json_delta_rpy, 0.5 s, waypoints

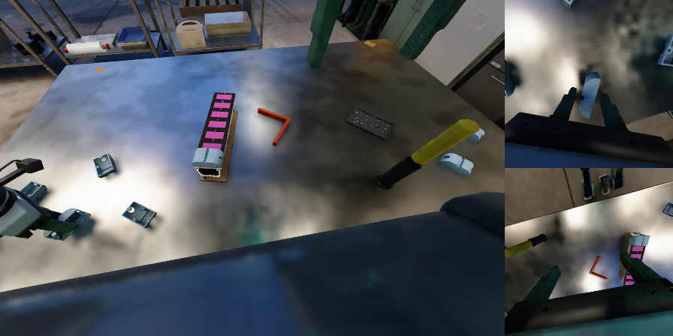R 395 -175 1123, 0 0 -100, 0 100 0, 110. L 382 428 800, 2 1 -100, -63 -78 -2, 46. Base. Camera 206 -11 1215, 51 -9 -85, -17 -99 0

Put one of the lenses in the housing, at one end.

{"left": {"position": {"x": 1.7, "y": 0.3, "z": -3.1}, "rotation": {"roll": 0.0, "pitch": -0.1, "yaw": 0.0}, "grip": 0.05}}
